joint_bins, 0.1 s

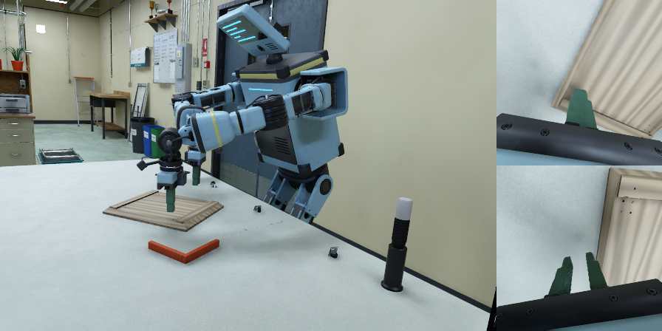R joints 98 8 -98 89 -105 78 -59, 444 32 68, 2 3 -100, 61 79 4, 23. L joints 100 24 -99 50 93 -73 -12, 630 248 55, -3 -3 -100, -63 -78 4, 0. Torso joints 446. Base. Camera 1025 1247 419, -55 -81 -20, -84 55 6

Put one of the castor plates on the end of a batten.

128 136 126 143 126 128 128 74 128 128 128 128 128 128 128 0 128 128 128 128
